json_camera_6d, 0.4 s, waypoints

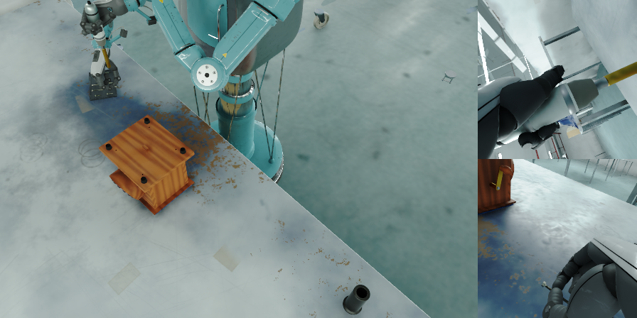R -432 -249 1405, 38 71 60, -51 70 -50, 0, tips 18 40 106, 19 53 107, 7 43 68. L -394 -313 1051, -33 91 -25, 95 31 -10, 0, tips 65 -96 79, 21 -34 78, 5 -33 68. Base. Camera 1042, 1 -59 -80
{"right": {"position": [-0.432, -0.249, 1.405], "rotation": [0.770, 0.119, -0.626, -0.514, 0.697, -0.500], "gripper": 0.000, "thumb": [0.018, 0.040, 0.106], "index": [0.019, 0.053, 0.107], "middle": [0.007, 0.043, 0.068]}, "left": {"position": [-0.394, -0.313, 1.051], "rotation": [0.012, 0.268, 0.963, 0.946, 0.310, -0.098], "gripper": 0.000, "thumb": [0.065, -0.096, 0.079], "index": [0.021, -0.034, 0.078], "middle": [0.005, -0.033, 0.068]}, "base": [0.000, 0.000, 0.000]}

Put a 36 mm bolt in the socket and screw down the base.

{"right": {"position": [-0.410, -0.234, 1.374], "rotation": [0.612, -0.050, -0.790, -0.567, 0.668, -0.481], "gripper": 0.000, "thumb": [0.018, 0.041, 0.106], "index": [0.019, 0.051, 0.106], "middle": [0.007, 0.043, 0.068]}, "left": {"position": [-0.394, -0.313, 1.051], "rotation": [0.015, 0.262, 0.965, 0.948, 0.303, -0.097], "gripper": 0.000, "thumb": [0.065, -0.096, 0.079], "index": [0.021, -0.033, 0.072], "middle": [0.005, -0.036, 0.062]}, "base": [0.000, 0.001, 0.000]}
